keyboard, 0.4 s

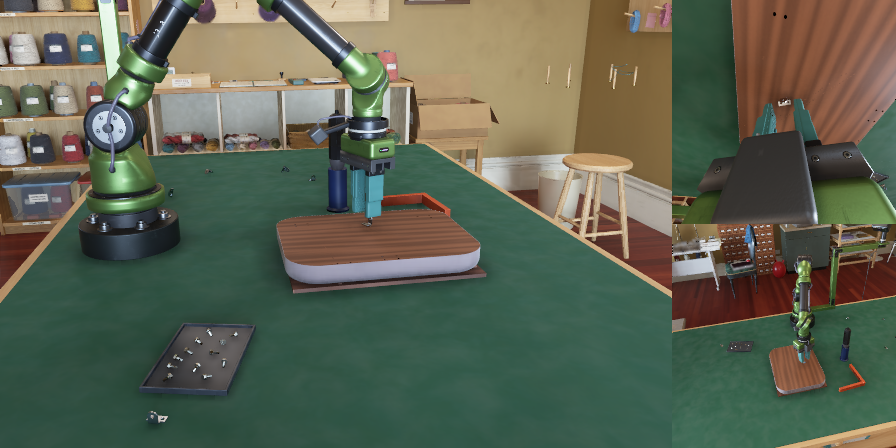R 49 303 1003, -1 100 0, 52 1 -86, 28. Camera 375, 0 32 95, 100 1 0

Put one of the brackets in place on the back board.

> f10
